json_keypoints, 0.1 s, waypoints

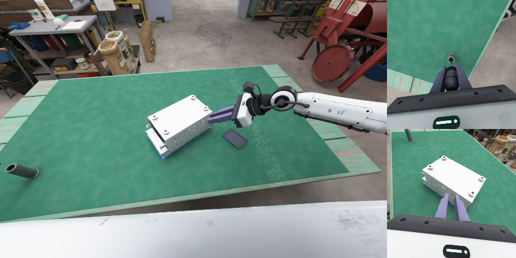R 498 -101 178, 31 68 -67, 91 -42 0, 20. L 356 709 235, 1 -1 -100, -83 -56 0, 30. Base. Camera 143 -4 599, 58 -3 -81, -5 -100 0
{"right": {"points": [460.5, -182.5, 258.1, 480.3, -93.0, 178.3, 516.2, -109.7, 178.2]}, "left": {"points": [355.4, 710.6, 354.9, 335.8, 695.4, 234.9, 376.7, 723.3, 234.9]}, "base": [0.0, 0.0, 0.000]}

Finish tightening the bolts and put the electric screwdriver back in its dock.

{"right": {"points": [461.0, -182.5, 258.7, 479.9, -92.9, 178.7, 515.9, -109.4, 178.6]}, "left": {"points": [355.5, 710.2, 353.4, 348.0, 703.5, 233.4, 364.4, 714.9, 233.4]}, "base": [0.0, -0.1, 0.000]}
